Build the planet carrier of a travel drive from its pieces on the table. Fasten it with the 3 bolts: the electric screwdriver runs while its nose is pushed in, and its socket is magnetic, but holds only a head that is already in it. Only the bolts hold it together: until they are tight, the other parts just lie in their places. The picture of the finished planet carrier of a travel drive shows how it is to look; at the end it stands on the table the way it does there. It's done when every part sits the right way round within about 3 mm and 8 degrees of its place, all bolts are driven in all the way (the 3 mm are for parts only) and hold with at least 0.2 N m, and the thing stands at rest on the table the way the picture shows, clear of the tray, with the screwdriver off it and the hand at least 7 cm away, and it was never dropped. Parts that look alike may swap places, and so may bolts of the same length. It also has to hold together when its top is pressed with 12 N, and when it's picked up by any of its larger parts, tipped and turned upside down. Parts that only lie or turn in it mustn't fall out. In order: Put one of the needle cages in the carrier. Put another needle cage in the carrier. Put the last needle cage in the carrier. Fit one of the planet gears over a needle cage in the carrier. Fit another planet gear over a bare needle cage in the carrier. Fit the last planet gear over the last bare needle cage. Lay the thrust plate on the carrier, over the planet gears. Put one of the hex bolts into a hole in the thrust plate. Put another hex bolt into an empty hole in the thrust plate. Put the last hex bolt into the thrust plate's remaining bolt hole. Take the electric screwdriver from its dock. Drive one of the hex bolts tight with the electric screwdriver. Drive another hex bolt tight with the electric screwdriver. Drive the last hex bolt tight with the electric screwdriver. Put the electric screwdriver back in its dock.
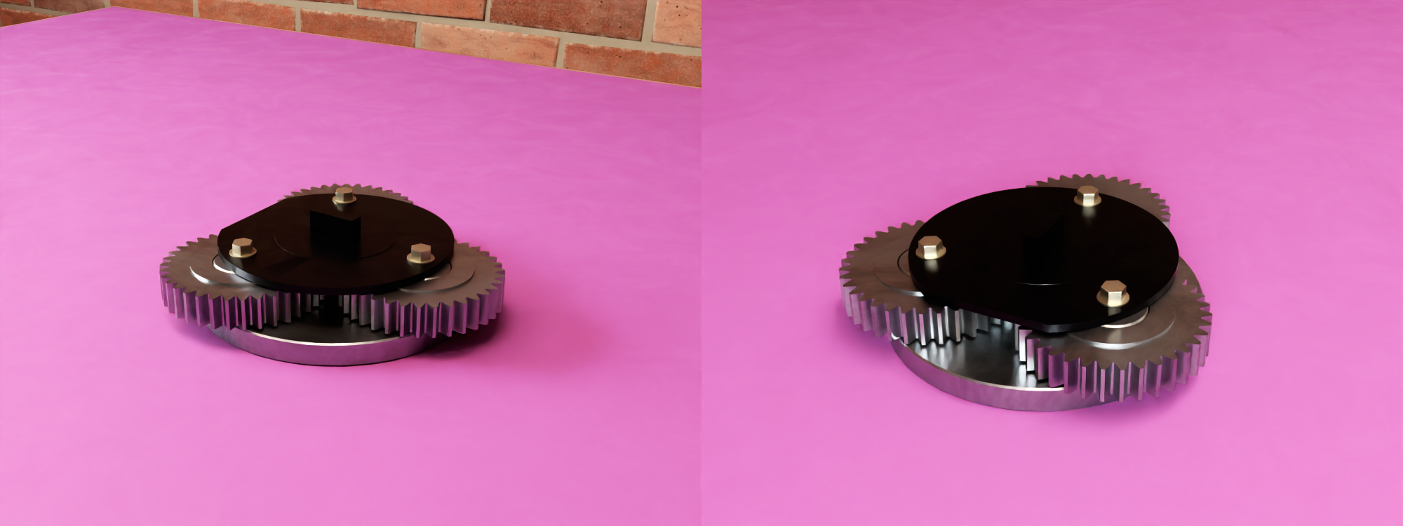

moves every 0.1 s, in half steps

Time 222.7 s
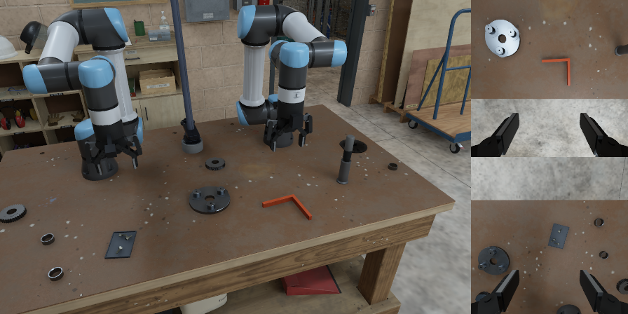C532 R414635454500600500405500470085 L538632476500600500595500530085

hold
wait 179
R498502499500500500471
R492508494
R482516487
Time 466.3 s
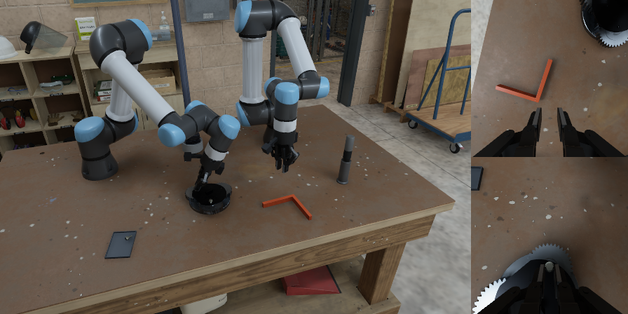C532 R462691510455589506501494600013 L540671508500600500437500578024

R504508500499500517500
hold
hold
R500506500501500498500
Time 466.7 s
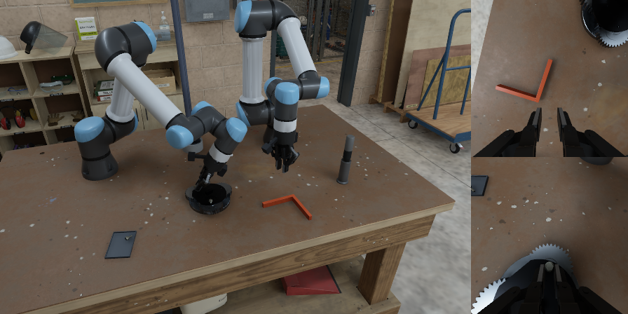C532 R462691509450586506502494600013 L540671508500600500437500577024

hold
hold
R502506501
R502500501
R500496500501500494500
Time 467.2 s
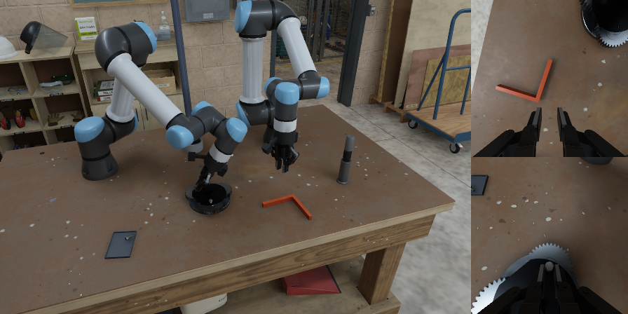C532 R463691510450587506502494600013 L540671508500600500437500578024

R498490499500500487500
R498488499500500480500
R496486500502500472500
R494488499502500468500
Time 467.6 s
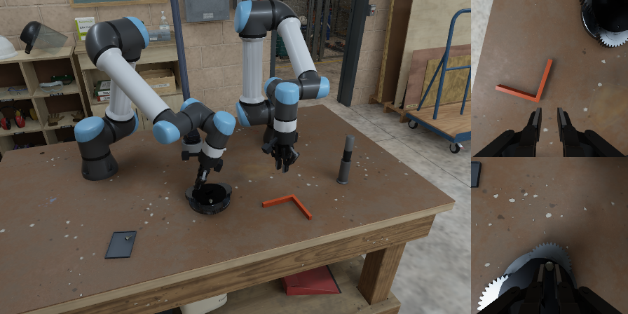C532 R462689509465594507501493600013 L540671508500600500437500577024

R496490500501500470500
R495492502501500474500
R497494501499500482500
R497496501499500488500
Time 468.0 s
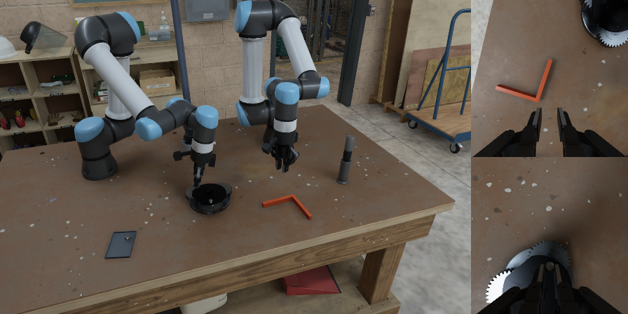C532 R461687510481598507499493600013 L540671508500600500437500578024

hold
hold
hold
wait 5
R500504500
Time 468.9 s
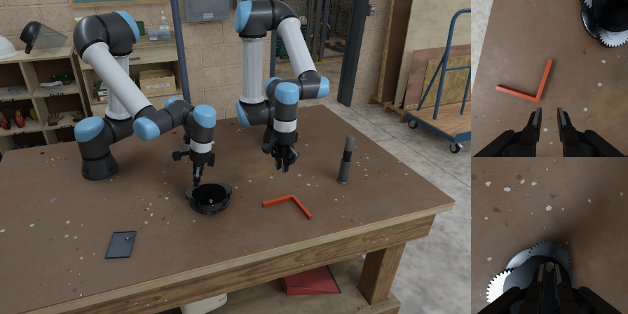C532 R461687510483598507499493600013 L540671508500600500437500578024

R503508499
R503510499497500501500
R502510501
R500510500
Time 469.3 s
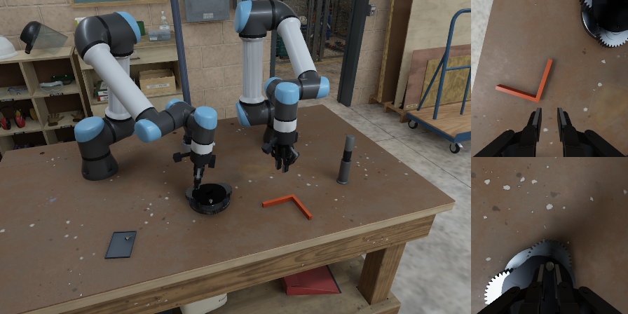C532 R461689510482598505499494600013 L540671508500600500437500578024

R498510499
R498508499
R499506502
R499502502
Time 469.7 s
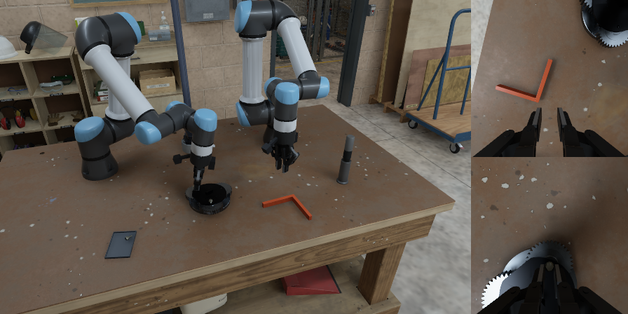C532 R461691510482598506499494600013 L540671508500600500437500578024

R497500501
R496500498
R496502498499500502500
R501502498498500510500
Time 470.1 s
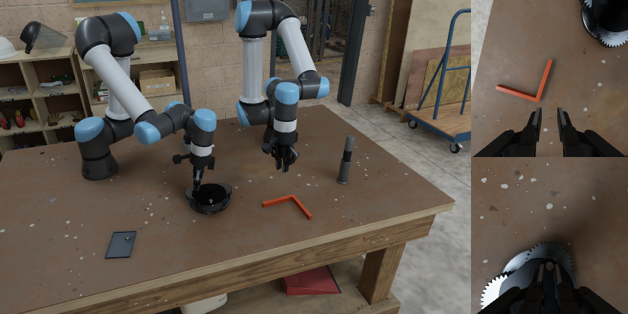C532 R461691510482598506499494600013 L540671508500600500437500577024

R503502499498500519500
R503504499499500526500
R503504499500500529500
R504506500500500529500
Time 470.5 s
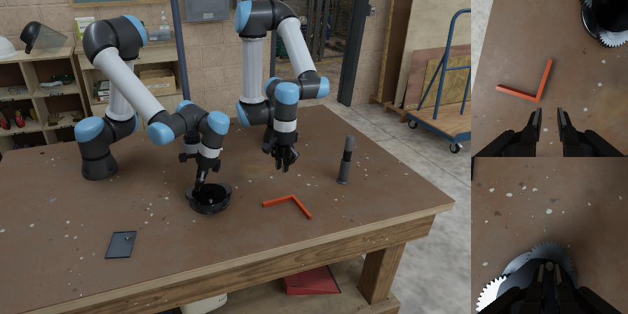C532 R462691510466594505500495600013 L540671508500600500437500578024

R505506498498500528500
R503506497498500523500
R503504497500500515500
R501504498500500509500
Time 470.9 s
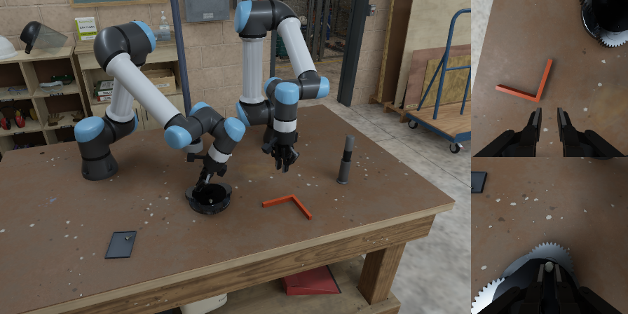C532 R463692510451587505501495600013 L540671508500600500437500578024

R501502498
hold
hold
hold
R501500498500500500515
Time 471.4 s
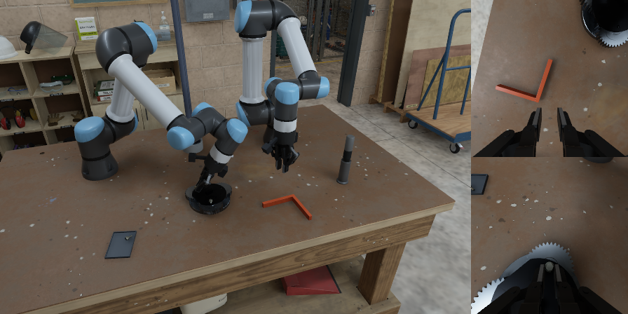C532 R463693510449586505501495600013 L540671508500600500437500577024

R501500498500500500510
hold
hold
hold
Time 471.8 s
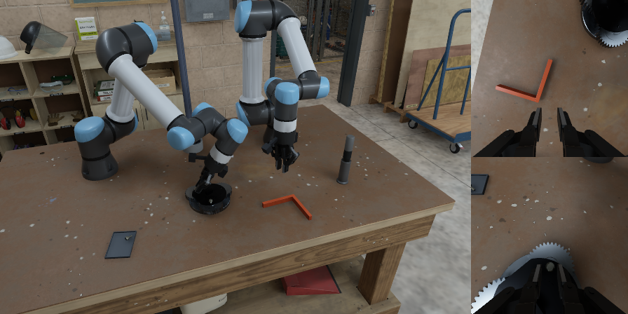C532 R463693509449586505502495600024 L540671508500600500437500578024

hold
hold
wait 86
R498494499
R497486501500500500537
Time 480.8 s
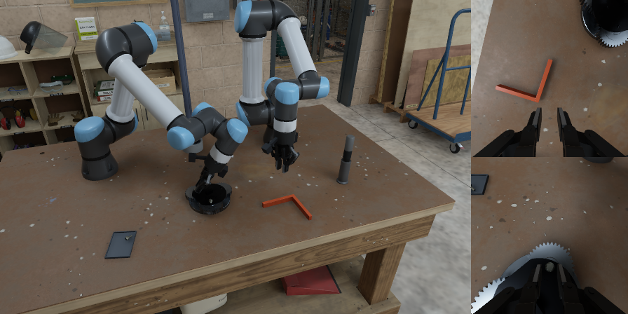C532 R463692509449586505502495600024 L540671508500600500437500578024

R496474498501498498500
R492464494504498495500
R481462480510494489500
R468466465517488482500
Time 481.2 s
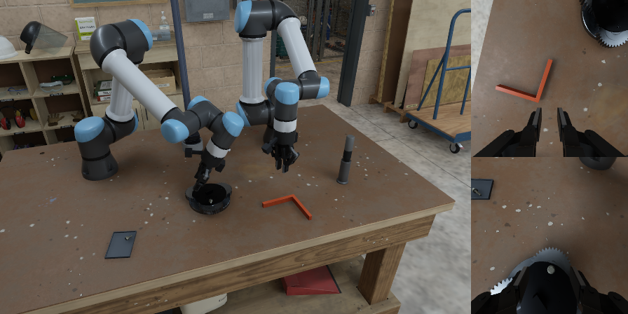C532 R460685507453588507499492600061 L540671508500600500437500578024

R455474455523486475500
R451484453523484473500
R449492452522484472500
R450494451519484473500
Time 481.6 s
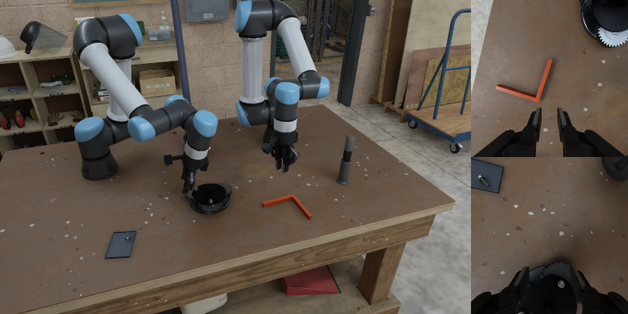C532 R450681497470594517484477596061 L540671508500600500437500577024

R453496450519484473500
R453498450520484472500
R453502450518484471500
R453502450516482470500
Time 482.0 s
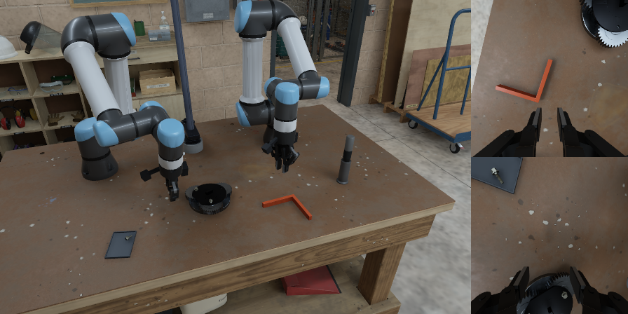C532 R440681486488595528467469589061 L540671508500600500437500578024

R451504453516482470500
R451506453513484471500
R450508451513484471500
R448510450514484469500
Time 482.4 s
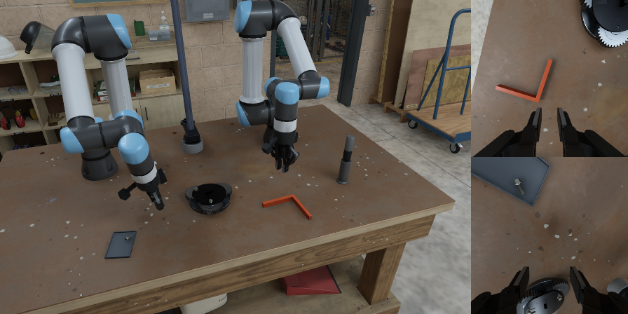C532 R429682476505592538448470580061 L540671508500600500437500577024

R450512451512484468500
R453512450511484467500
R453514450511486467500
R450516451511486467500
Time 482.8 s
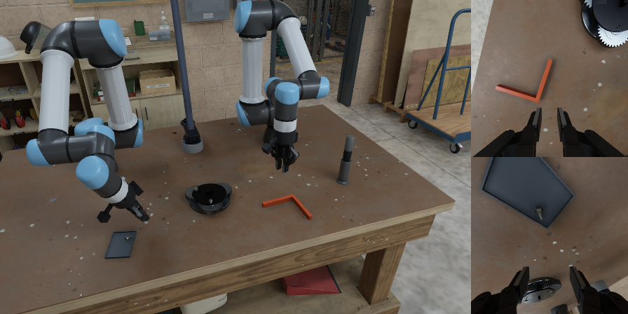C532 R418684465522585547433478571061 L540671508500600500437500578024

R452520451509486467500
R454522452507486466500
R459524459507488470500
R466526469505490474500
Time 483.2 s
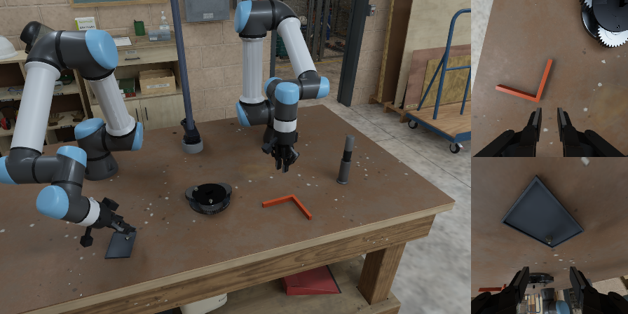C532 R408689455537575555422492563061 L540671508500600500437500577024

R480524482505494480500
R491520491503496488500
R499512497501498494500
hold
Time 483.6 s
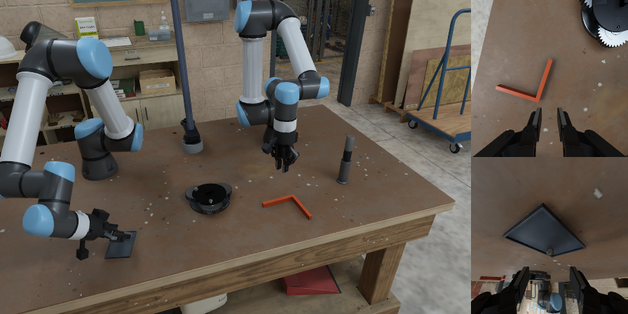C532 R406693452543569558420500560061 L540671508500600500437500578024

hold
R499500502
hold
hold
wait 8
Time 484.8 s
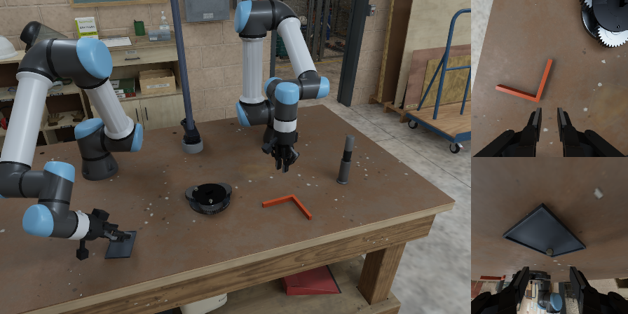C532 R406693452543569558420500560061 L540671508500600500437500577024

R500500500500500500462
R502504501
R501506503
R502508505
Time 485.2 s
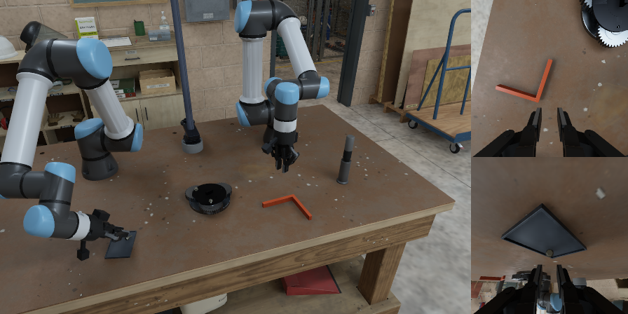C532 R406694453543569558420500560023 L540671508500600500437500578024

R502508505
R503508508
R501506507
R502508505
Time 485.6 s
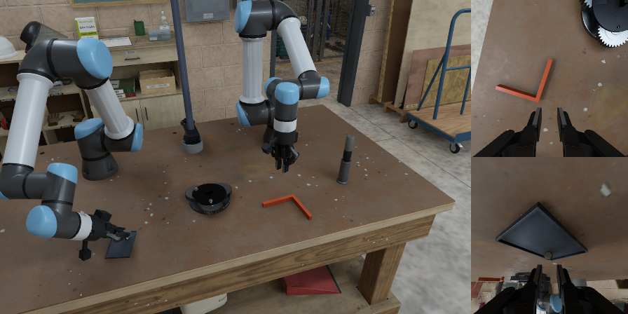C532 R406696454543569558420500560023 L540671508500600500437500578024

R502508505
R503510503500498500500
R502510501
R499510502
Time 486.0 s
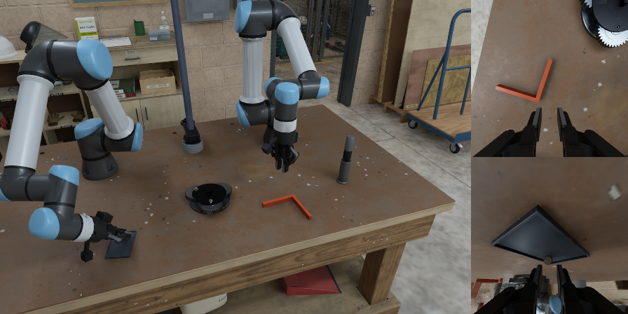C532 R407698455543569558419500559023 L540671508500600500437500578024

R499510502
R502510501
R502510501
R500508500
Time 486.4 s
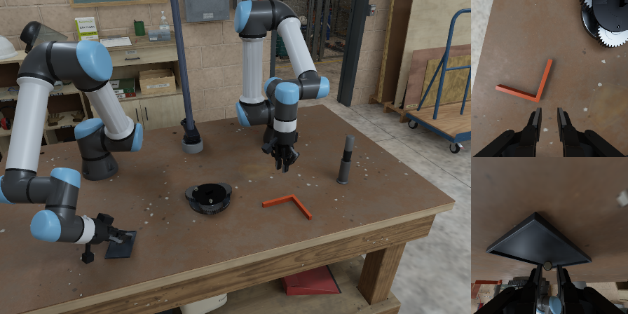C532 R407700455543569558419500559023 L540671508500600500437500578024

R500508500
R500508500
R500508500
R500500500
hold
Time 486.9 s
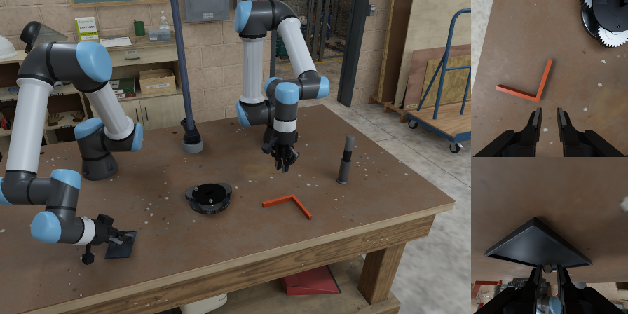C532 R407701455543569558419500559023 L540671508500600500437500578024

hold
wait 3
R500500500500500500490
R500500500500500500490
R500500500500500500480
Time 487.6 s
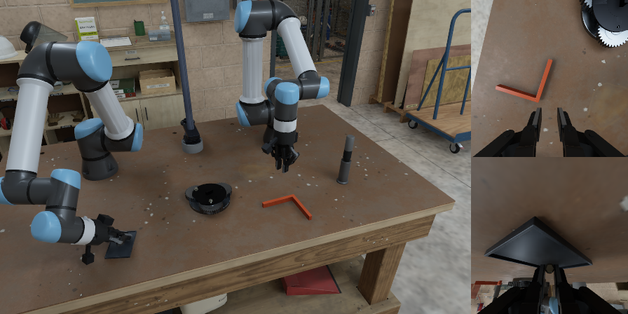C532 R407701455543569558419500559014 L540671508500600500437500578024

hold
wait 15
R500498500
R500492500
R500482500
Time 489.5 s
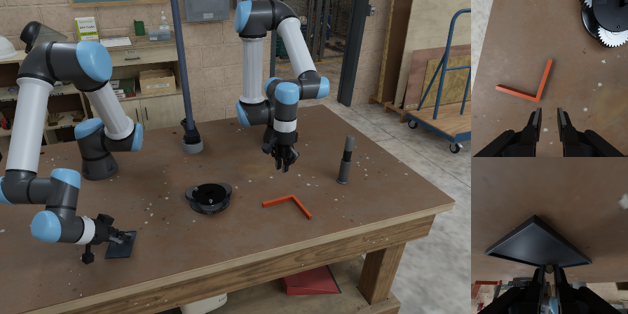C532 R407700455543569558419500559013 L540671508500600500437500578024

R505470504496498500500
R513462510490494498500
R528460522483488494500
R543462531477482492500
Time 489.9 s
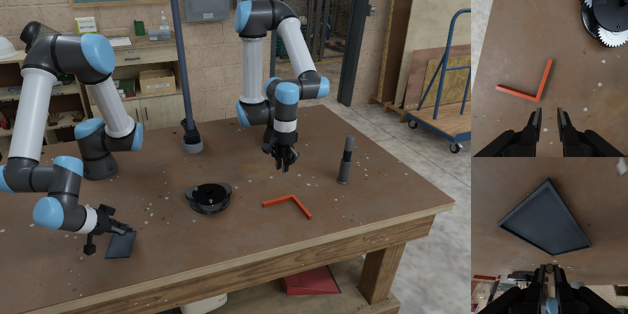C532 R410693458541572555417506555013 L540671508500600500437500577024

R551468537473478492500
R553474542472478494500
R555478543472478494500
R555480543473478492500
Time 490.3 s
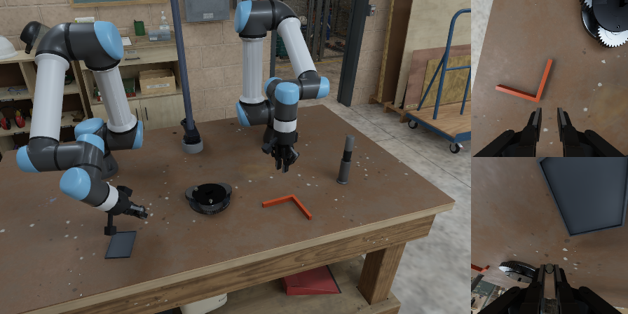C532 R421687466537581546409520538013 L540671508500600500437500578024

R555482543473476492500
R554482545472476494500
R551486541473476496500
R551488541475474497500
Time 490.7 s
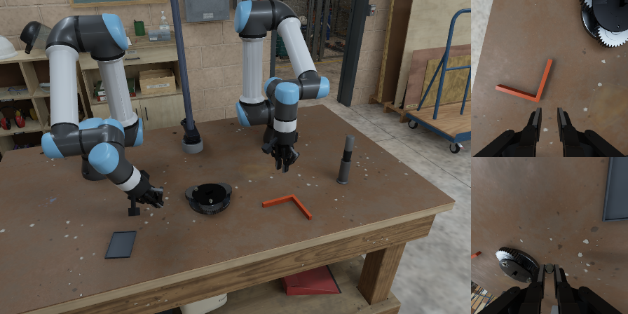C532 R433683476533588535406529515013 L540671508500600500437500577024

R552490544475474497500
R556490546475476497500
R558492547474474499500
R557494544476474500500
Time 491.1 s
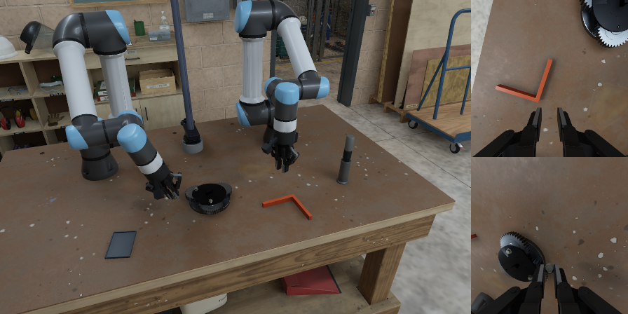C532 R445681485527593524405530490013 L540671508500600500437500578024

R555494543476474500500
R558494542477472503500
R558496542477472503500
R556498541477472503500
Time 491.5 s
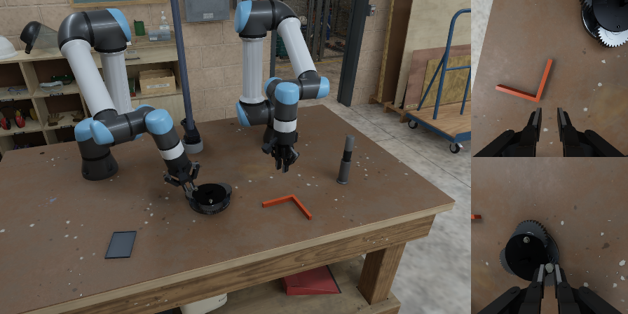C532 R457680495522597512409525466013 L540671508500600500437500578024

R554500540477472503500
R553502542478472505500
R555502543480472506500
R555504543479472508500
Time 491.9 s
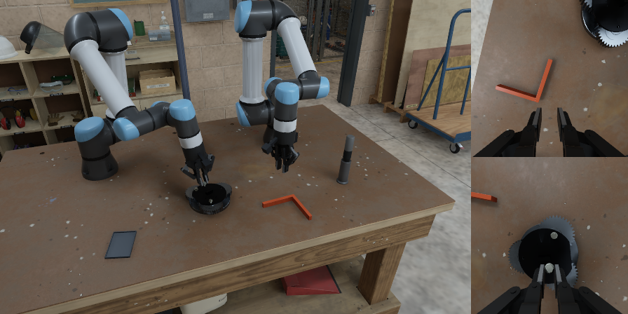C532 R469680504517599500418514444013 L540671508500600500437500578024

R557510544479472508500
R554516540481472509500
R542522533483476508500
R528522524487482505500
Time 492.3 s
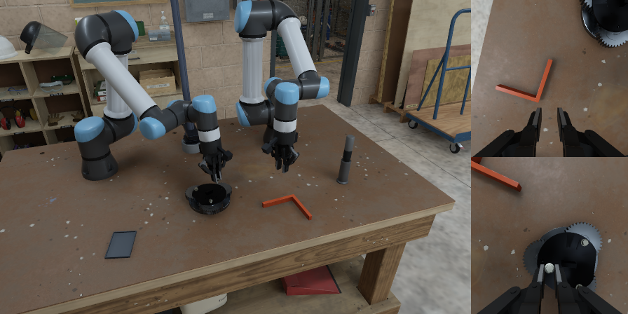C532 R480684512511599488431499428013 L540671508500600500437500578024

R516518514492486503500
R504514506495492502500
R499510502
hold
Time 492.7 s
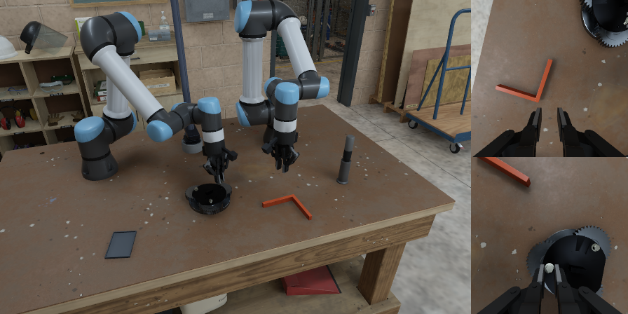C532 R482687514510598484436494423013 L540671508500600500437500577024

hold
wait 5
R500502500
R500506500500498500500
R500510500
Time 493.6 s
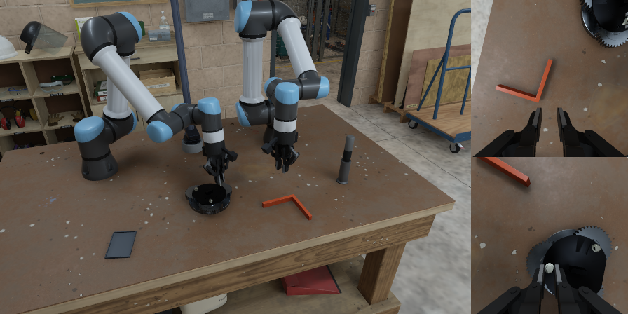C532 R482688514510598485436494423013 L540671508500600500437500577024

R498512499499500502500
R499514502
R499512502
R500508500
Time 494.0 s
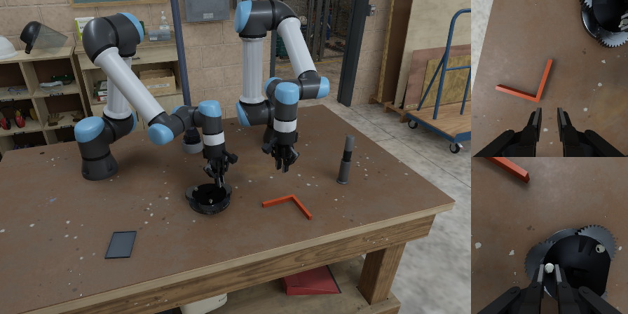C532 R482690514509598484436494423013 L540671508500600500437500578024

R501506498
hold
R501504498
hold
